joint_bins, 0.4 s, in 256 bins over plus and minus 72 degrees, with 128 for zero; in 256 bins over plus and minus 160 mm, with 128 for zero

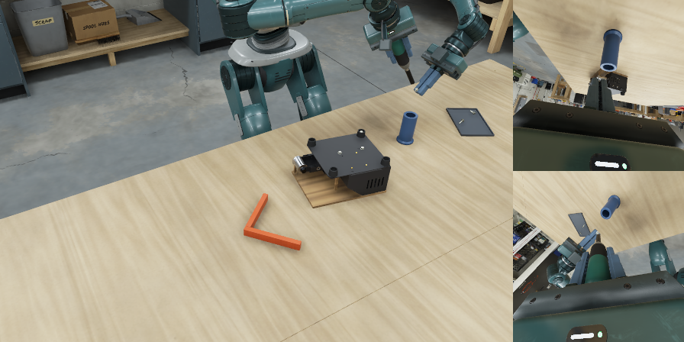R joints 94 27 -83 90 -70 68 -87, 481 27 272, 0 57 -82, -51 -71 -49, 30. L joints 74 52 -81 94 118 -60 119, 483 130 144, -1 -71 -71, 100 -2 0, 3. Torso joints 354. Base. Camera 1260 -852 794, -67 40 -63, 51 86 0

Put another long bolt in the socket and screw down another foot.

127 127 127 128 127 127 129 0 128 128 128 128 128 129 128 0 128 128 128 128
